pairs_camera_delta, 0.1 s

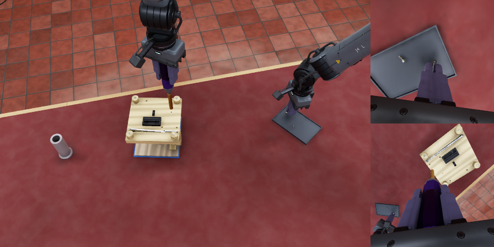R -48 -125 927, 4 55 84, -89 -37 28, 29. L 380 -45 1261, 1 54 84, -16 -83 53, 3. Base. Camera 1078, -4 -54 -84

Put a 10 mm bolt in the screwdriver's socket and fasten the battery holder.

R: position x=+0 y=+0 z=-1 grip=-10 | L: position x=-29 y=-4 z=-24 rotation rx=+0.9 ry=-4.2 rz=+4.5 grip=-3 | base forward=+0 left=+0 turn_left=+0.0
